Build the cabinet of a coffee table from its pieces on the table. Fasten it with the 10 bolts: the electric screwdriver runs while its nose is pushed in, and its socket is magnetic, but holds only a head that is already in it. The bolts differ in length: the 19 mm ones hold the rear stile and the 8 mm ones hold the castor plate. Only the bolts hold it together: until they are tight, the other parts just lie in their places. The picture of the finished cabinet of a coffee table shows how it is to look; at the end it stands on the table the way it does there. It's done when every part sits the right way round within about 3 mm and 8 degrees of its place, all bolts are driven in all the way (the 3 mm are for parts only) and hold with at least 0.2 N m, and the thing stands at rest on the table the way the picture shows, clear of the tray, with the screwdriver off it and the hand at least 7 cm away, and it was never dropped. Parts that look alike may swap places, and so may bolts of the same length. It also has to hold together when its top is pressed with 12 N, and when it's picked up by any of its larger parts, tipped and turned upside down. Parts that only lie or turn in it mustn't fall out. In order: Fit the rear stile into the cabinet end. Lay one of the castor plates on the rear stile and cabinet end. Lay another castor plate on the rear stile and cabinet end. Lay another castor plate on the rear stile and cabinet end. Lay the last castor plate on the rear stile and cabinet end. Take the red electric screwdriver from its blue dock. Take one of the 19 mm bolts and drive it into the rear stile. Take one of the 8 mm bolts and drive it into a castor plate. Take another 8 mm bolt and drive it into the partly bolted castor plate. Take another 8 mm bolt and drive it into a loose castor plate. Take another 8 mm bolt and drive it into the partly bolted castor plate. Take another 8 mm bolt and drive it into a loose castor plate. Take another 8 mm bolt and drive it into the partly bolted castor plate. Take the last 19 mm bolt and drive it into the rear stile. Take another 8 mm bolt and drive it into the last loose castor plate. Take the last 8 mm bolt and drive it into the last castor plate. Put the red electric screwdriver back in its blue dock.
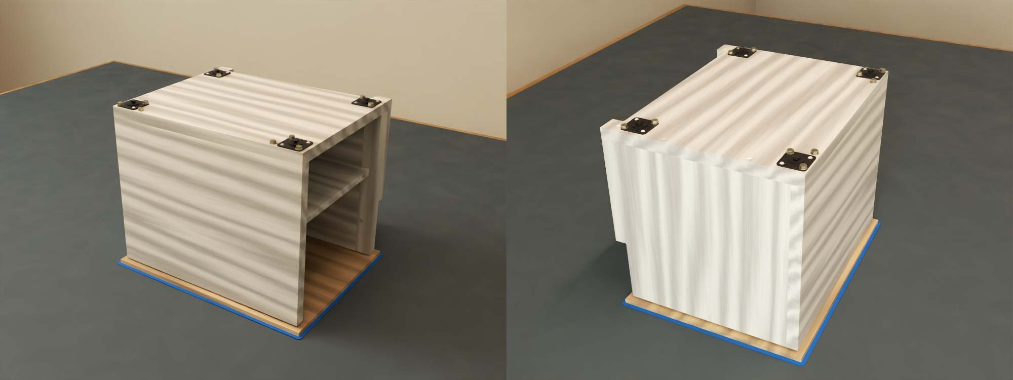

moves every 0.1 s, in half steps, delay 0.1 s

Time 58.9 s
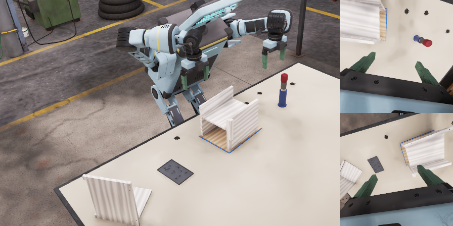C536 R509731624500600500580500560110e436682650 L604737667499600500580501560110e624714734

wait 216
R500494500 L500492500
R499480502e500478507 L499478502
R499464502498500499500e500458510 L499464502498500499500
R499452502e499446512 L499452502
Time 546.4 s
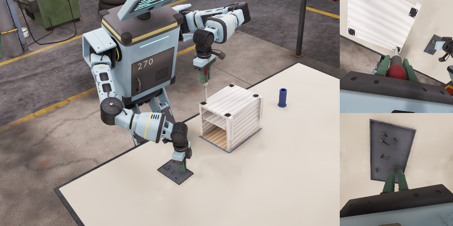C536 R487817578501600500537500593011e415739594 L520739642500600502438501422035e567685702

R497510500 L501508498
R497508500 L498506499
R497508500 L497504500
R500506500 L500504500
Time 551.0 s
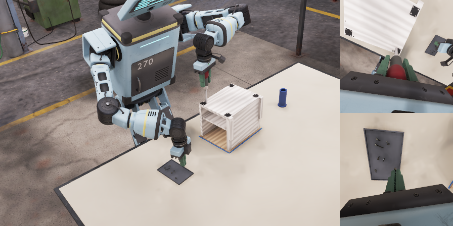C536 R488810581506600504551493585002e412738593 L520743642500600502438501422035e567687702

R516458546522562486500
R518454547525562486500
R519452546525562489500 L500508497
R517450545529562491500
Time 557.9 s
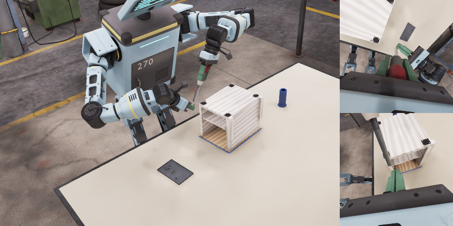C536 R503763623558569543560499420002e396742593 L515732634462589473453457423035e575696714

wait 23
L502502497
L503506492
L500510490
L500512490
L499510492
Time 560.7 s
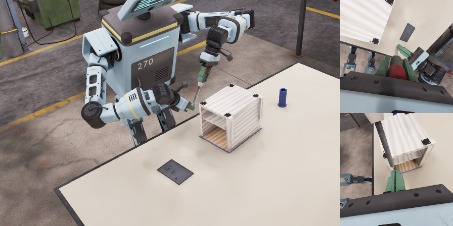C536 R503763623558569543560499420002e396742593 L515734633462589473454457423035e575697713

R500498500
L498500499
L500500500
L501502498
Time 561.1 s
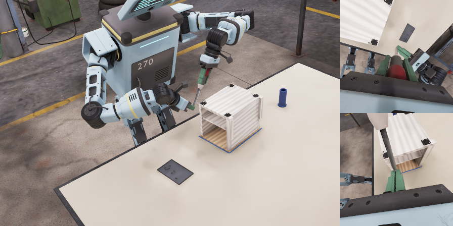C536 R503762623558569543560499420002e396742593 L515735631462589473454457423035e575697712

hold
L502502501
L499502504
R499498502 L498500503
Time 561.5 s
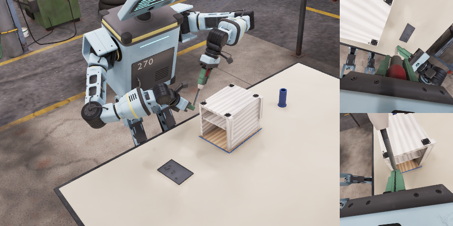C536 R503763623558569543560499420002e396742593 L515735631462588473454457423035e575698712

L496500499
hold
L498500496
L501500496
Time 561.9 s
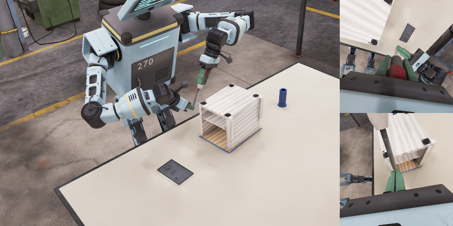C536 R503763623558569543560499420002e396742593 L515735631462589473454457423035e575697712

L502500497
L502502497
L503502500
L502502501
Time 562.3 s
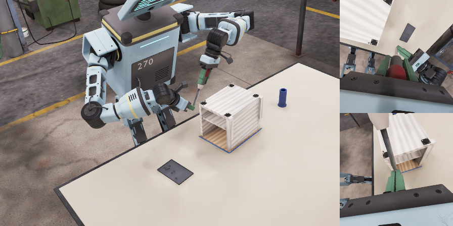C536 R503763623558569543560499420002e396742593 L515735631462589474453457423035e575698712

L499502502
hold
L498500499
L498500499489528492500
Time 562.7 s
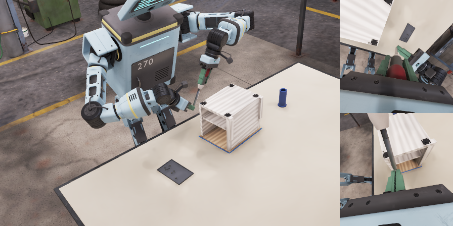C536 R503763623558569543560499420002e396742593 L515735631462589474454457423035e575698712

L498500499471566479500e500506497
L498502499462586475500
L498500499458592472500
L498502499458592472500
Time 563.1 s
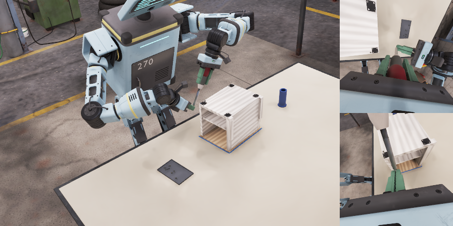C536 R503763623558569543560499420002e396742593 L515735631462588474418454466035e575700711

L498500499461590472500e498510496
L498502499484536488500
L500500500516460512500
L500502503536418526500
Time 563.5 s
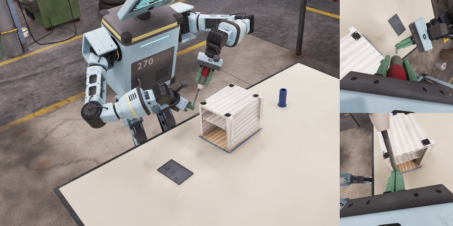C536 R503762623558569543560499420001e396741594 L515735631462589474408464514035e574701711

L502498501540408527500
L500498500540408527500e500478503
L502500501540410527500
L502500501529436518500
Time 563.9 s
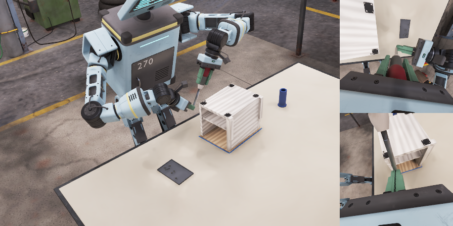C536 R503762623558569543560499420001e396742593 L515736631462589473430454445035e575699712

L502498501511472508500
hold
hold
L500498500
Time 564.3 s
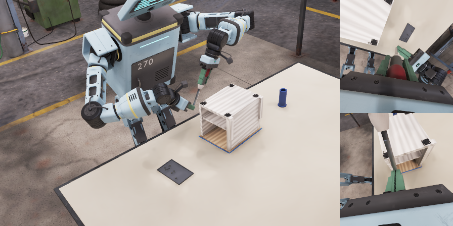C536 R503762623558569543560499420002e396742593 L515736631461588473454456423035e575698713

L500498500501500498500
hold
hold
hold
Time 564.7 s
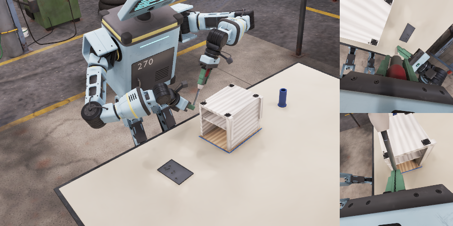C536 R503762623558569543560499420002e396742593 L515736631462588473454457423035e575697712

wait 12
R500502500500500500514
R500502500500500500510 L502498501
R500500500 L502496501
hold
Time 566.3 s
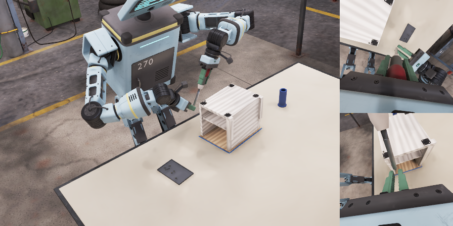C536 R503763623558569543560499420012e396742593 L515735631462589474454457422035e575697712

R497496498 L502492501
R492490494e491486496 L505486504
R483488483497498500500 L516480499504502495500
R473494468489492502500 L535478483508504486500
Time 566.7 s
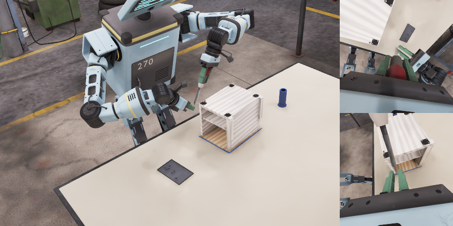C536 R502761622558569543560499420012e395741593 L516733632463589474453458422035e575697713

R470514453477480501500 L553484462516504475500
R469544440463468503500 L567492442523506465500
R469568433455458504500 L571498436525508462500
R469574430454454506500 L569504439524508463500
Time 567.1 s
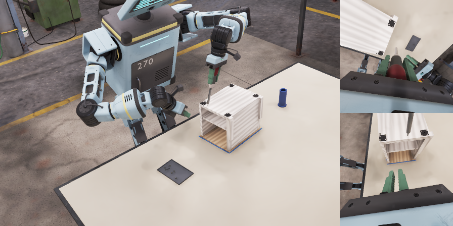C536 R495769609548580536577481439012e392737592 L531731621484598491442484420035e565688698

R468574428455452507503 L556512454520506470500
R468574428457448511500 L534524473511504481500
R470576429459446512495 L517530487504502491500
R473574428463446513500 L506528495
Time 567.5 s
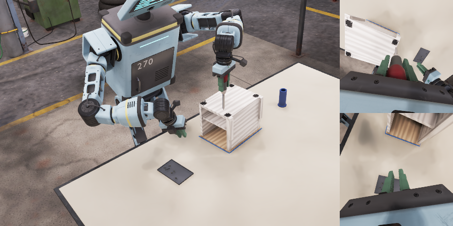C536 R489784595533591525593473475014e394737591 L539735614498600502438501421035e557687689

R473572428467446515500 L501518498
R472570430468444517500
R472570430472444519500
R473566431473446520500
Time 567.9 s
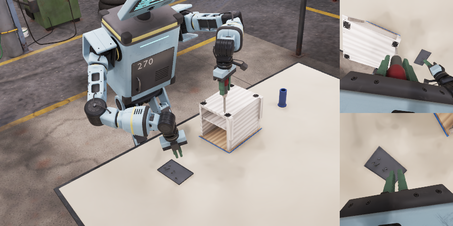C536 R482802577512599509595486527009e402737592 L539738614499600502438501421035e557689688

R477558444480454518500
R486550465489470512500
R493544483494486505500
R496534495496496502500
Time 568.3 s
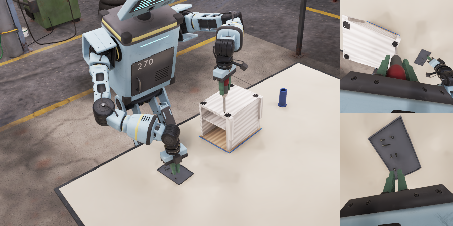C536 R479814568501600501587499550009e408739593 L539738614499600502438501421035e557689688

R498522499
hold
R500502500500500500500
R500500500
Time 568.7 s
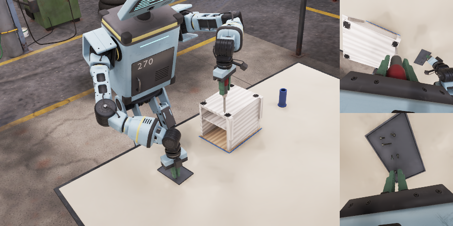C536 R479817568501600500586499550009e409740594 L539738614499600502438501421035e557689688

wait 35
R500496500500498500500 L500500500
R501488498500496500500 L500506500
R502482494500490500500 L502508501
R508480489500478500500 L502508501
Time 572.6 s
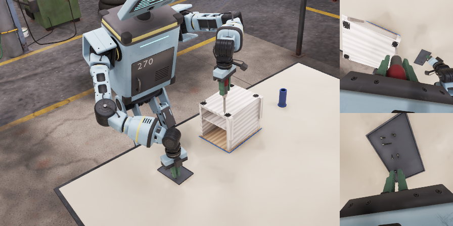C536 R479816568501600500586499552009e409740594 L539739614499600502438501421035e557690688

R511486485500468500500 L500506500
R511508488500470500500 L500504500
R506524492500478500500 L500502500
R501526498500488500500 L500504500
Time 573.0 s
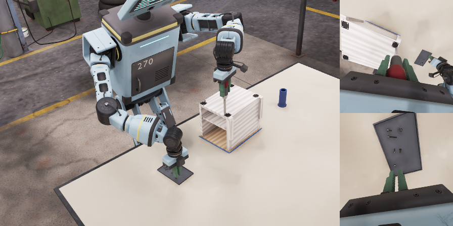C536 R481814565501600500574499567009e412738593 L540741614499600502438501421035e558690688

R497520500
R496514502 L500500500
R498510503
R499508502
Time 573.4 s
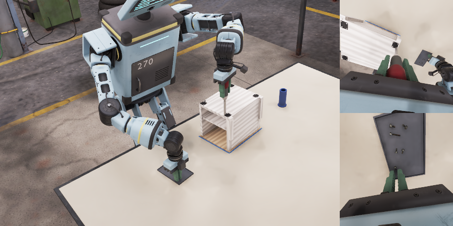C536 R481818565501600500570499571009e413740595 L540741614499600502438501421035e558691688

R500506500
R500504500
R500504500
hold
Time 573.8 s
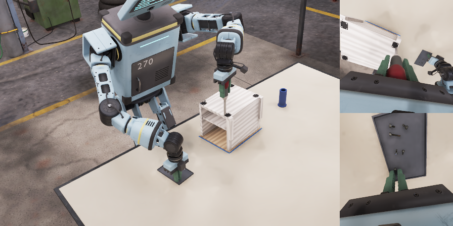C536 R480820565501600500570499571009e413741595 L540741614499600502438501421035e558691688

hold
hold
hold
hold
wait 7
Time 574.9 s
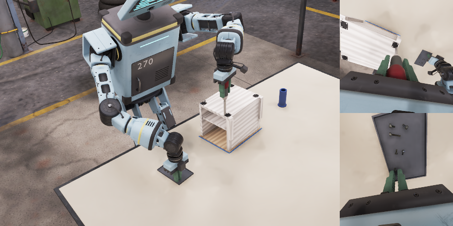C536 R480820565501600500570499571009e413741595 L540741614499600502438501421035e558691688

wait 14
R500502500500500500503
R500502500500500500503 L500502500
R498502499500500500489 L499504502
R498502499 L499504502
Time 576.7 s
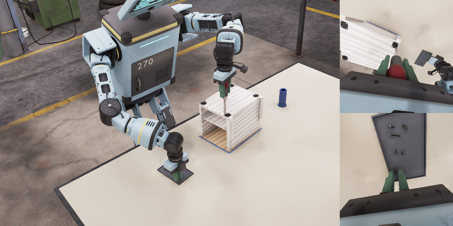C536 R481820565501600500570499571012e413741595 L540742614499600502438501421035e558691688

L500504500
L500504500
L500506500
L500510500
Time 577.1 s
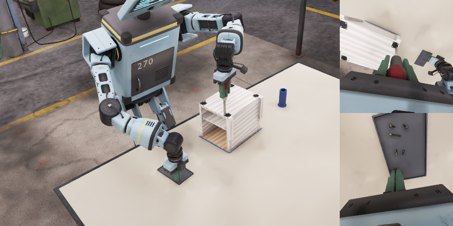C536 R480820565501600500570499571002e413741595 L539742614499600502438501421035e558691688

R500498500
R500486503 L500508500
R504468508501506498500 L499508502
R510452520505518494500
